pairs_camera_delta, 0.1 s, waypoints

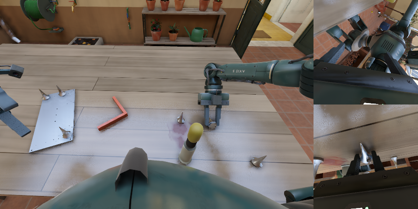R 229 75 568, -1 100 8, 100 1 -1, 32. L -296 31 288, 77 64 -1, 45 -55 -71, 110. Base. Camera 494, 0 -66 -75

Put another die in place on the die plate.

R: position x=+1 y=-11 z=-13 rotation rx=+0.8 ry=-7.2 rz=+2.2 grip=-7 | L: position x=+0 y=+0 z=+0 | base forward=+0 left=+0 turn_left=+0.0
